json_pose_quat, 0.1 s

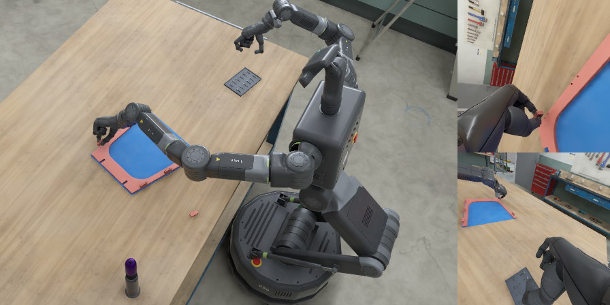R 453 -279 192, -13 32 -94, 94 35 0, 29, tips 16 17 107, 16 77 107, 6 44 75, -10 40 66, -21 40 59. L 774 297 39, 11 51 -85, -98 18 -2, 0, tips 16 -38 124, 16 -56 125, 7 -45 63, -10 -43 56, -22 -42 51. Base. Camera -2 1227 1631, 17 -57 -80, -89 -44 12
{"right": {"position": [0.453, -0.279, 0.192], "rotation": [0.146, -0.562, -0.808, -0.099], "gripper": 0.029, "thumb": [0.016, 0.017, 0.107], "index": [0.016, 0.077, 0.107], "middle": [0.006, 0.044, 0.075], "ring": [-0.010, 0.040, 0.066], "little": [-0.021, 0.040, 0.059]}, "left": {"position": [0.774, 0.297, 0.039], "rotation": [0.214, -0.618, 0.738, 0.165], "gripper": 0.000, "thumb": [0.016, -0.038, 0.124], "index": [0.016, -0.056, 0.125], "middle": [0.007, -0.045, 0.063], "ring": [-0.010, -0.043, 0.056], "little": [-0.022, -0.042, 0.051]}, "base": [0.000, 0.000, 0.000]}

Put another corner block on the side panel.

{"right": {"position": [0.452, -0.279, 0.192], "thumb": [0.015, 0.016, 0.107]}, "left": {"position": [0.773, 0.297, 0.033], "rotation": [0.213, -0.618, 0.738, 0.164], "thumb": [0.018, -0.050, 0.121], "index": [0.018, -0.045, 0.121], "middle": [0.007, -0.045, 0.062], "little": [-0.021, -0.041, 0.052]}}
